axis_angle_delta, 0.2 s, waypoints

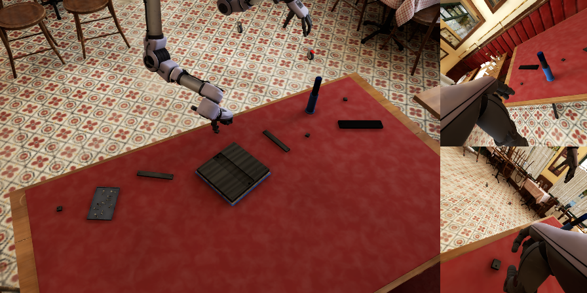R 376 -278 50, 1 0 -100, 4 100 0, 14, tips 16 26 108, 23 66 110, 5 44 74, -11 40 66, -27 38 60. L 440 288 274, 0 0 -100, -100 0 0, 96, tips 15 12 123, 26 -105 124, 5 -106 125, -16 -106 122, -40 -102 103. Base. Camera 976 -1175 1205, -35 53 -77, 83 56 0

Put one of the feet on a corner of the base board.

right position: -0.8 -0.1 -2.2; rotation: 0.17 -0.96 0.23 0.3; gripper: 1.3; thumb: 0.0 0.0 0.0; index: 0.0 0.0 -0.1; middle: 0.0 0.0 0.0; ring: 0.0 0.0 0.0; little: 0.0 0.0 0.0
base: 0.0 0.0 0.0
